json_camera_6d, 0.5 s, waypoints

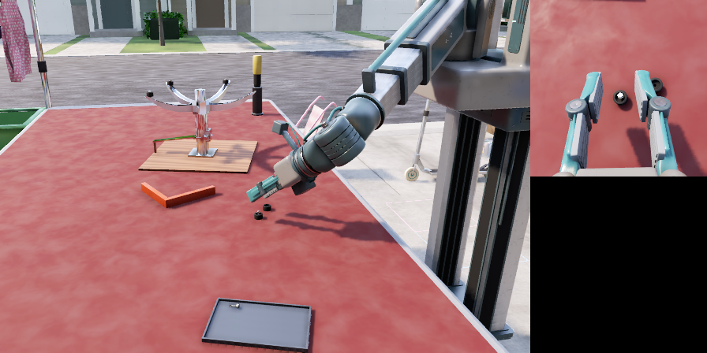R -8 34 1007, -63 43 64, 64 -17 75, 32. Base. Camera 456, 0 -93 -36
{"arm": {"position": [-0.008, 0.034, 1.007], "rotation": [-0.428, -0.888, 0.170, 0.645, -0.168, 0.746], "gripper": 0.032}, "base": [0.000, 0.000, 0.000]}

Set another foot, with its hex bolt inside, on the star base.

{"arm": {"position": [-0.017, 0.049, 1.013], "rotation": [-0.520, -0.687, 0.507, 0.808, -0.203, 0.553], "gripper": 0.032}, "base": [0.000, 0.000, 0.000]}
